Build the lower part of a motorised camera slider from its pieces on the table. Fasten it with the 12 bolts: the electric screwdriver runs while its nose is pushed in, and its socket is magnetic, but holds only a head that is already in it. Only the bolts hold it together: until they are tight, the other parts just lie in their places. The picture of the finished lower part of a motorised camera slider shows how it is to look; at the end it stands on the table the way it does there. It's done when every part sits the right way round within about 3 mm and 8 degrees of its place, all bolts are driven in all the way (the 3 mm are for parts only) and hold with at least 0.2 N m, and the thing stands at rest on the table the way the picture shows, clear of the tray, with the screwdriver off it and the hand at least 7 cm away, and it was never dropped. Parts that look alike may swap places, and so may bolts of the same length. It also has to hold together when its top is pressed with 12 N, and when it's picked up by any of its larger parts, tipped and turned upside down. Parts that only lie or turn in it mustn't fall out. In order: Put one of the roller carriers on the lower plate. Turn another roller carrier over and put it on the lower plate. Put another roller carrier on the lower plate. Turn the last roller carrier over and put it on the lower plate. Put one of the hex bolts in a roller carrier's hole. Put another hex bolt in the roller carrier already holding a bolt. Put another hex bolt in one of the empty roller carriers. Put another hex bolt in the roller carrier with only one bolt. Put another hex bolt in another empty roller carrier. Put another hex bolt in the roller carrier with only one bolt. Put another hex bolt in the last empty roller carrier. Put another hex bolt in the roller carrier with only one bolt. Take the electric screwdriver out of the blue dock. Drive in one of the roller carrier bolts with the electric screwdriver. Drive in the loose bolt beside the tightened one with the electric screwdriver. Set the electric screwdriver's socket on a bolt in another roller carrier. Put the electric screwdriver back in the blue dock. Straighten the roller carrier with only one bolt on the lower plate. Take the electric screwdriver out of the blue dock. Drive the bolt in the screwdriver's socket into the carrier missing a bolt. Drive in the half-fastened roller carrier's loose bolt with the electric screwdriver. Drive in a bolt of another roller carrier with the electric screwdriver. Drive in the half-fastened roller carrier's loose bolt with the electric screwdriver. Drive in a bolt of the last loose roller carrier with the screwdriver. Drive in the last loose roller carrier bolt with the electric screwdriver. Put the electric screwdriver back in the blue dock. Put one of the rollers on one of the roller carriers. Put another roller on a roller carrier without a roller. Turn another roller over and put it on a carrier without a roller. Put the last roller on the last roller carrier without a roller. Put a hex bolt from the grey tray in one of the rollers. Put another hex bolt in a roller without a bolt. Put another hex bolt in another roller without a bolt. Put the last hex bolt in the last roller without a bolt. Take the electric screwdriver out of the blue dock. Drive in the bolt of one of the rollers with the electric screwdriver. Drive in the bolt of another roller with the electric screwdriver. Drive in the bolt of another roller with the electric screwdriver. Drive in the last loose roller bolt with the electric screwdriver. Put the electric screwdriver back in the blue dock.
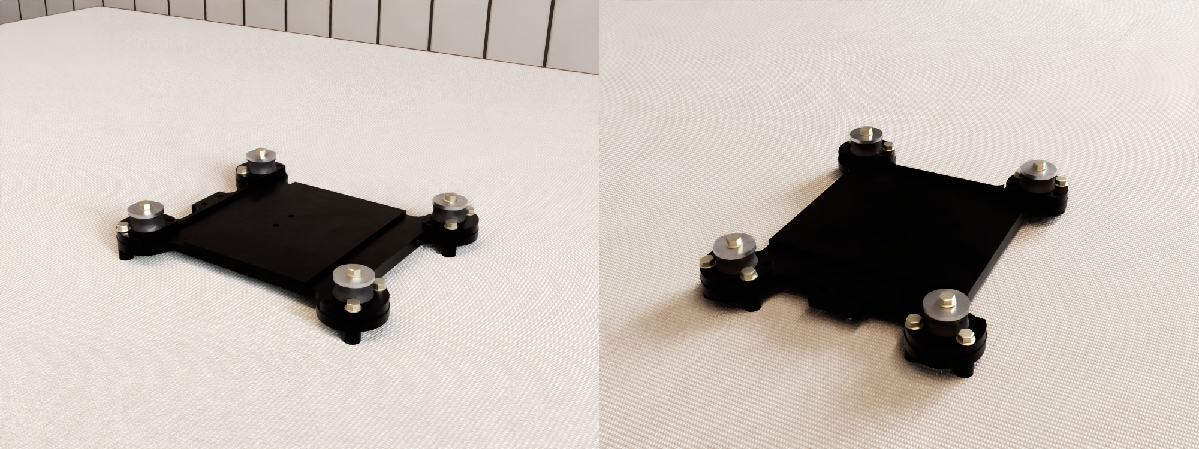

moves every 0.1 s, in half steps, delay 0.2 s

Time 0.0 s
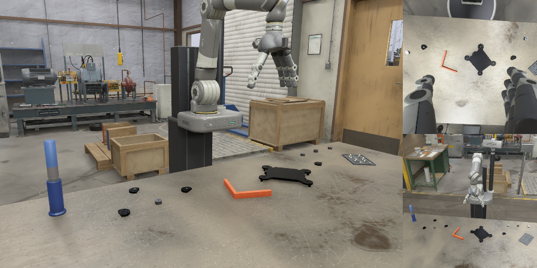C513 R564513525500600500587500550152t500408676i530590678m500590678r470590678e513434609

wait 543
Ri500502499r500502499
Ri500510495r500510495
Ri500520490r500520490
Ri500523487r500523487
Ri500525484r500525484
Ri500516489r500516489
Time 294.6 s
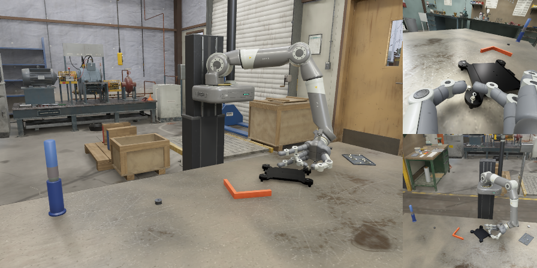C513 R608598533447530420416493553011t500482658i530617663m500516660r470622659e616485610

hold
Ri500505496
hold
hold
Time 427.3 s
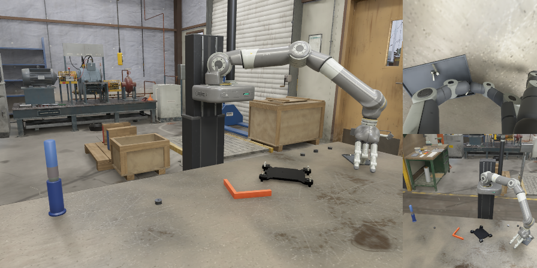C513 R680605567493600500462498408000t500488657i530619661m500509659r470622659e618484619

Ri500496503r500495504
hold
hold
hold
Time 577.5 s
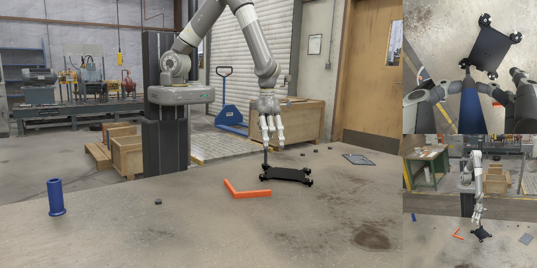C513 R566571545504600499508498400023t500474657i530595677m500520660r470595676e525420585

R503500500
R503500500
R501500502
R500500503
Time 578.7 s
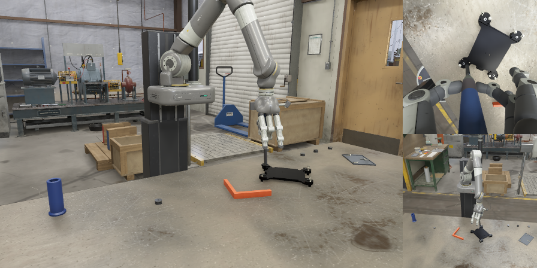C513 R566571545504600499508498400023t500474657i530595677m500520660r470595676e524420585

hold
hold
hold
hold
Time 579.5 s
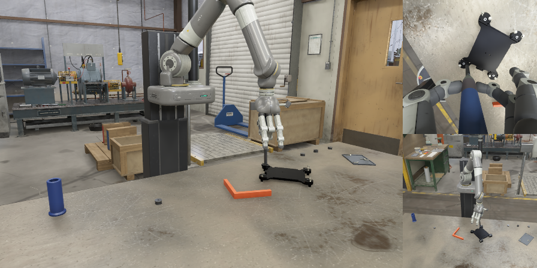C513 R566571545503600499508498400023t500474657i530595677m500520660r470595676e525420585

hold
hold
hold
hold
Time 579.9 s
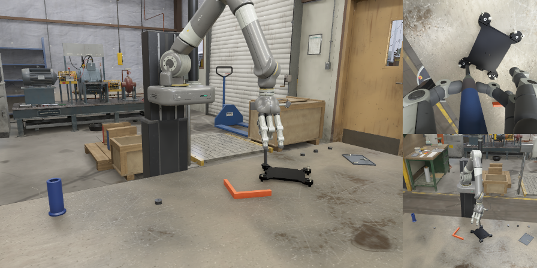C513 R566571545503600499508498400023t500474657i530595677m500520660r470595676e525420585

hold
hold
hold
hold
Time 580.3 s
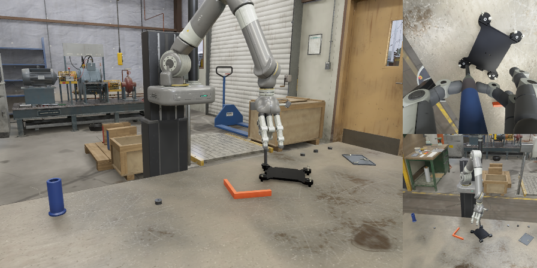C513 R566571545503600499508498400023t500474657i530595677m500520660r470595676e525420585

hold
hold
hold
hold
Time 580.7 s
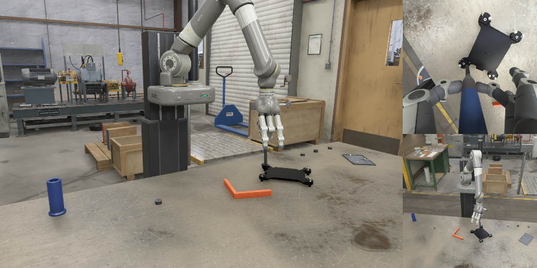C513 R566571545503600499508498400023t500474657i530595677m500520660r470595676e525420585

hold
hold
hold
hold
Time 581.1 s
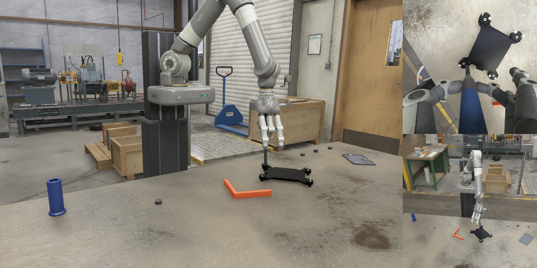C513 R566571545503600499508498400023t500474657i530595677m500520660r470595676e525420585

hold
hold
hold
hold
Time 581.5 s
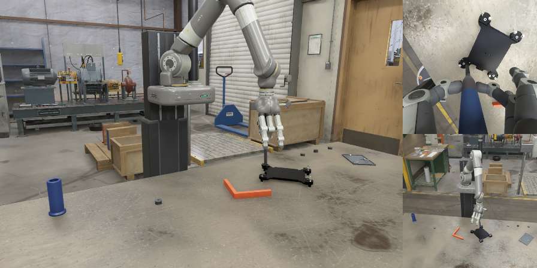C513 R566571545503600499508498400023t500474657i530595677m500520660r470595676e525420585

hold
hold
hold
hold
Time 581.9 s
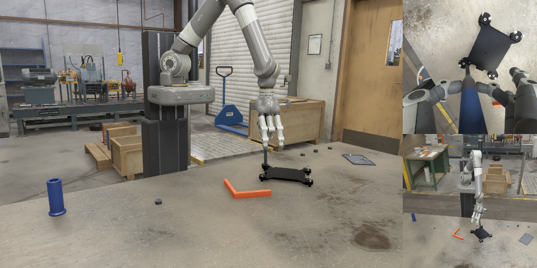C513 R566571545503600499508498400023t500474657i530595677m500520660r470595676e525420585

hold
hold
hold
hold
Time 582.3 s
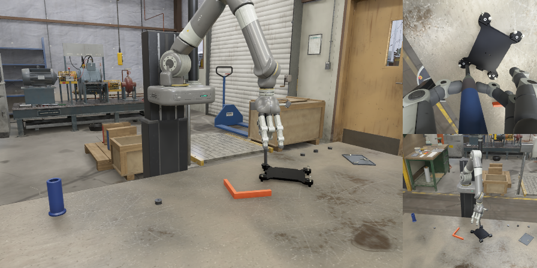C513 R566571545503600499508498400023t500474657i530595677m500520660r470595676e525420585

hold
hold
hold
R495498497
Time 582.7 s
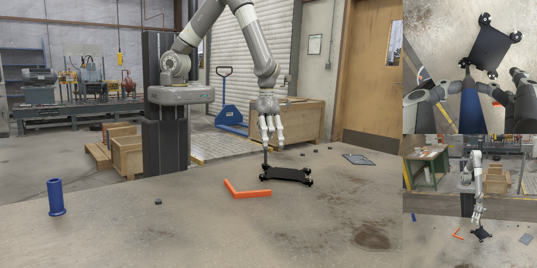C513 R566571545503600499508498400023t500474657i530595677m500520660r470595676e525420585

R492498494
R495498494
R499498496
R503498497
R503498500
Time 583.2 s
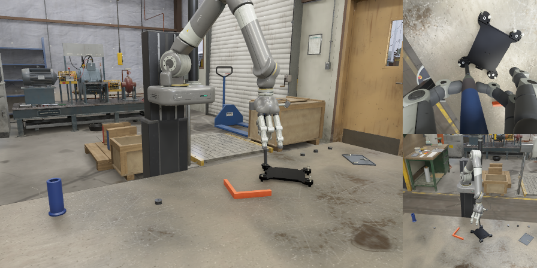C513 R565571544504600499508499400023t500474657i530595677m500520660r470595676e524420584

R501498502
R500498503
hold
R497498503
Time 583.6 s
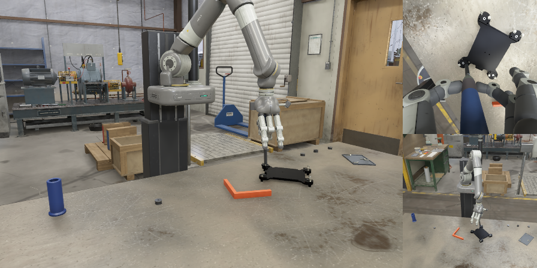C513 R566571544503600499508499400023t500474657i530595677m500520660r470595676e525420584

R496498501
R496498498
hold
R497498497
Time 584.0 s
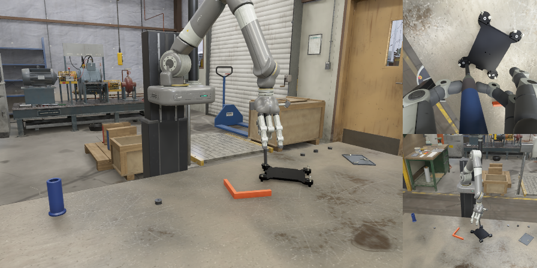C513 R565571544504600499508498400023t500474657i530595677m500520660r470595676e524420585

R500498497
R503500500
hold
Rm500474484
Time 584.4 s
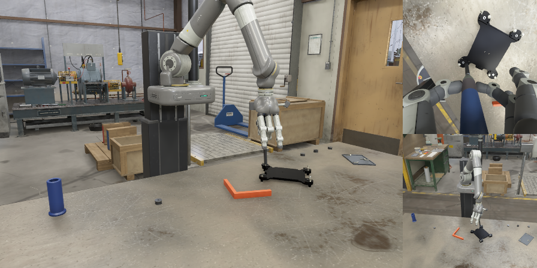C513 R565571544504600499508499400023t500474657i530595677m500520660r470595676e524420584

hold
hold
hold
hold
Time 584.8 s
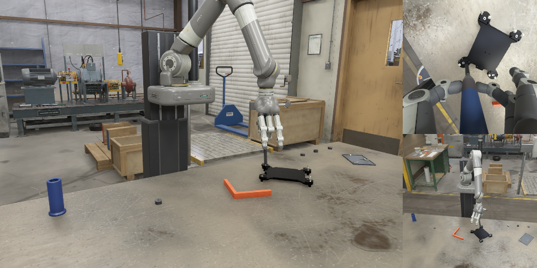C513 R566571544503600499508499400023t500474657i530595677m500520660r470595676e525420585

hold
hold
hold
hold
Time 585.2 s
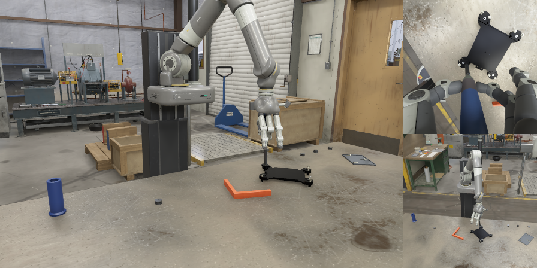C513 R566571544503600499508499400023t500474657i530595677m500520660r470595676e525420585

hold
hold
hold
hold
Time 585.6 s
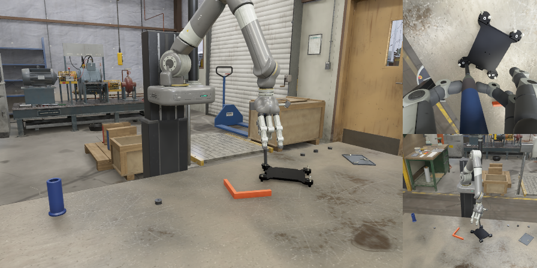C513 R566571544503600499508499400023t500474657i530595677m500520660r470595676e525420585

hold
hold
hold
hold
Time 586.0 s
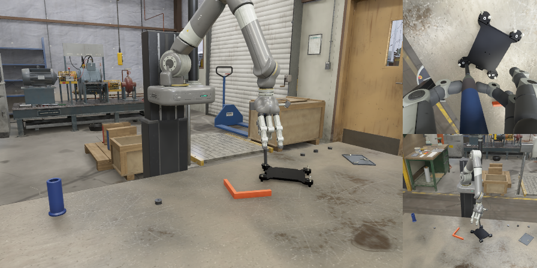C513 R566571544503600499508499400023t500474657i530595677m500520660r470595676e525420585

hold
hold
hold
hold
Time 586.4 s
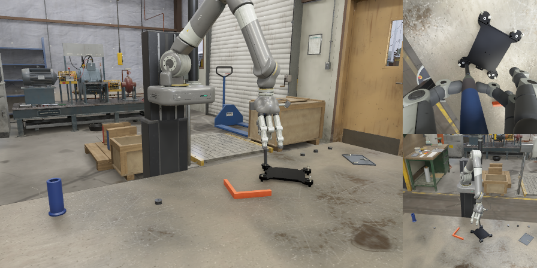C513 R566571544503600499508499400023t500474657i530595677m500520660r470595676e525420585

hold
hold
hold
hold
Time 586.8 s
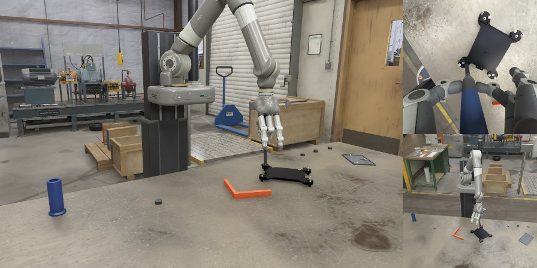C513 R566571544503600499508498400023t500474657i530595677m500520660r470595676e525420585

hold
hold
hold
hold
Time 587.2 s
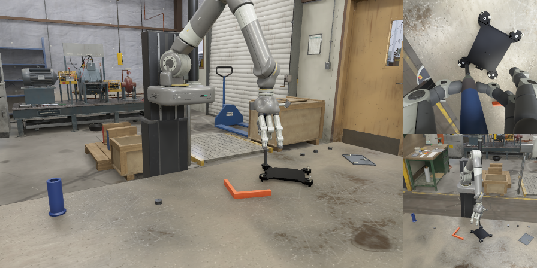C513 R566571544503600499508499400023t500474657i530595677m500520660r470595676e525420585

Rt500515493
hold
hold
hold
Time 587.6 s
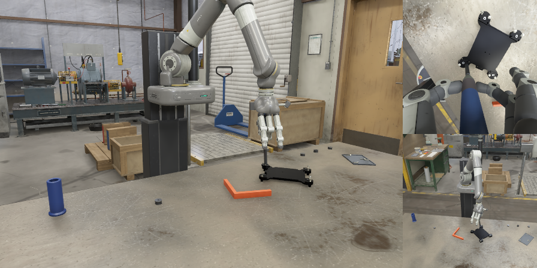C513 R566571544503600499508498400023t500474657i530595677m500520660r470595676e525420585

hold
hold
hold
hold
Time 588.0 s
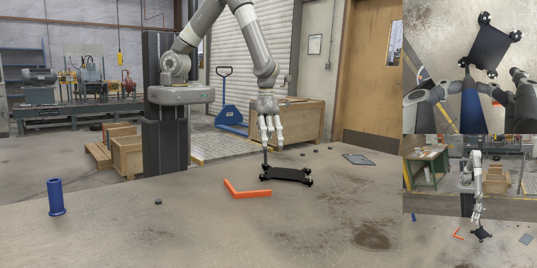C513 R566571544503600499508498400023t500474657i530595677m500520660r470595676e525420585

R499498498
R493498495
R492498494
R498498494
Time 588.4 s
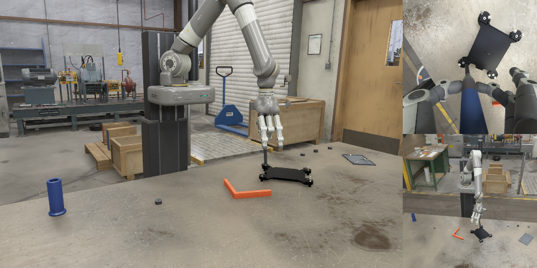C513 R565571544503600499508499400023t500474657i530595677m500520660r470595676e524420584

R502498496
R504498499
R503498500
R501498502
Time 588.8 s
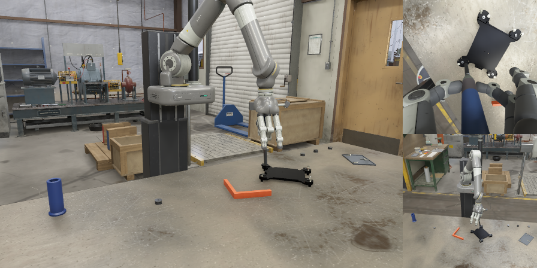C513 R565571543503600499508499400023t500474657i530595677m500520660r470595676e524420584

R500498503m500474483
R497498503
R496498501
R494498500
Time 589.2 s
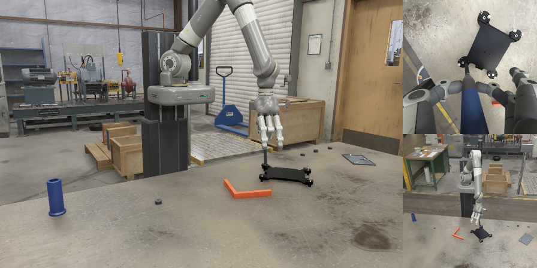C513 R565571544503600499508499400023t500474657i530595677m500520660r470595676e524420584

hold
R497498497
hold
R502498499
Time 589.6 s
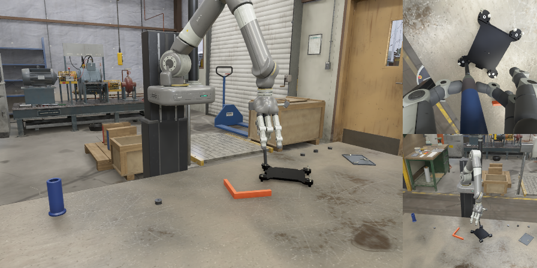C513 R564571544504600499508499400023t500474657i530595677m500520660r470595676e524420584

R503498500
R503498500
hold
hold
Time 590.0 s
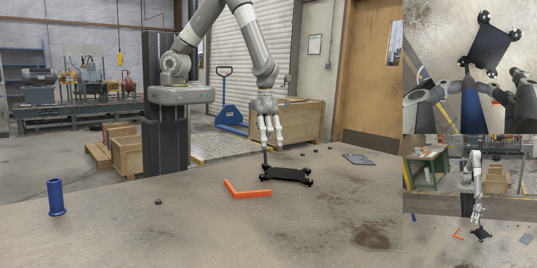C513 R565571544503600499508499400023t500474657i530595677m500520660r470595676e524420584

hold
hold
hold
hold
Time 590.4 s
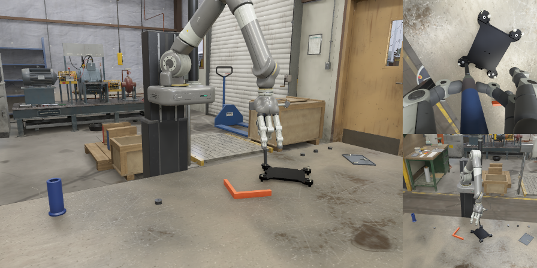C513 R565571544503600499508499400023t500474657i530595677m500520660r470595676e524420584

hold
hold
hold
hold
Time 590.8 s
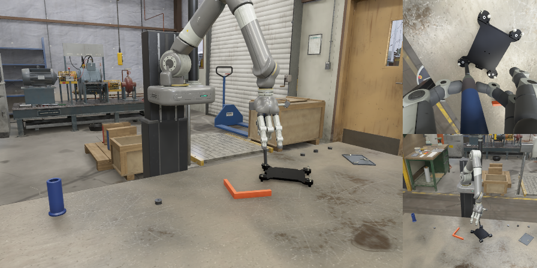C513 R565571544503600499508499400023t500474657i530595677m500520660r470595676e524420584

hold
hold
hold
hold
hold
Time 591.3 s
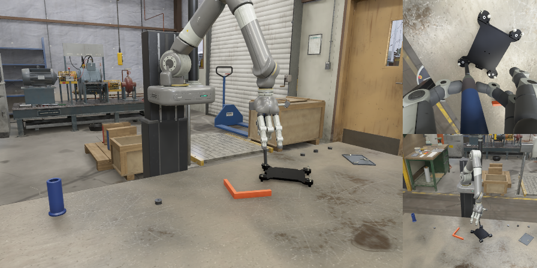C513 R565571544503600499508499400023t500474657i530595677m500520660r470595676e524420584

hold
hold
hold
hold
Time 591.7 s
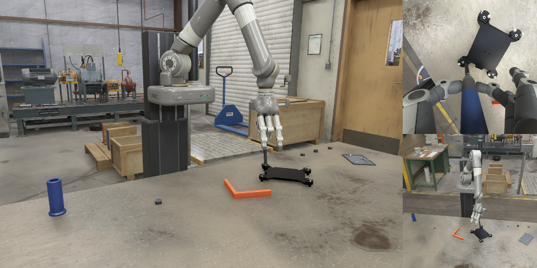C513 R565571544503600499508499400023t500474657i530595677m500520660r470595676e524420584

hold
hold
hold
hold
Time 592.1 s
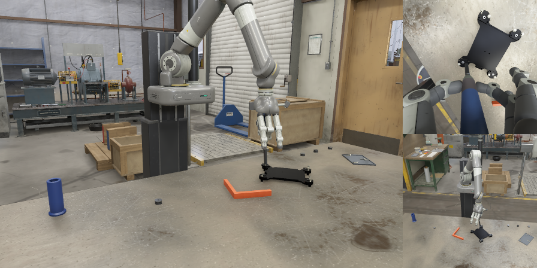C513 R565571544503600499508499400023t500474657i530595677m500520660r470595676e524420584

hold
hold
hold
hold
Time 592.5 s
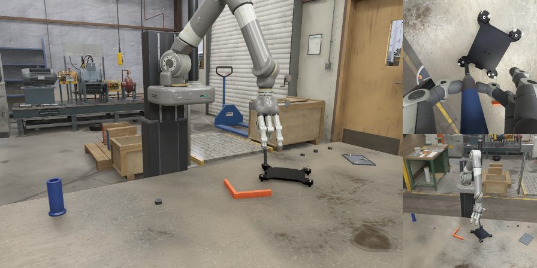C513 R565571544503600499508499400023t500474657i530595677m500520660r470595676e524420584

hold
hold
hold
hold
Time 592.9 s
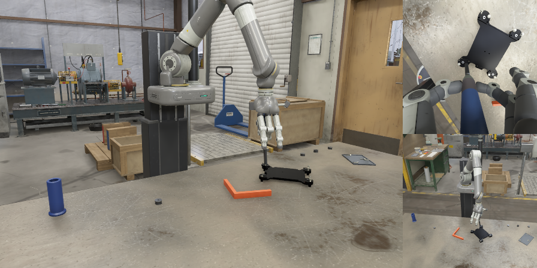C513 R565571544503600499508499400023t500474657i530595677m500520660r470595676e524420584

hold
hold
hold
hold
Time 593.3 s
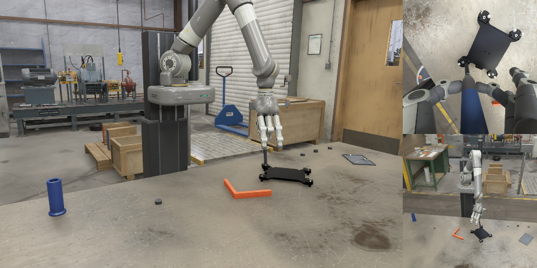C513 R565571544503600499508499400023t500474657i530595677m500520660r470595676e524420584

hold
hold
hold
hold
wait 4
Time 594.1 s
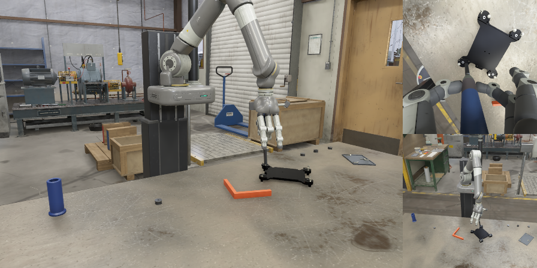C513 R565571544503600499508499400023t500474657i530595677m500520660r470595676e524420584

Rt500515493
hold
hold
hold
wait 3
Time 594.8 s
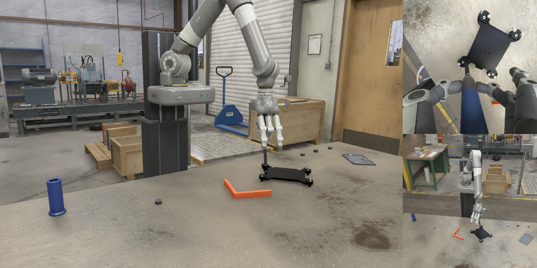C513 R565571544503600499508499400023t500474658i530595677m500520660r470595676e524420584

hold
hold
hold
hold
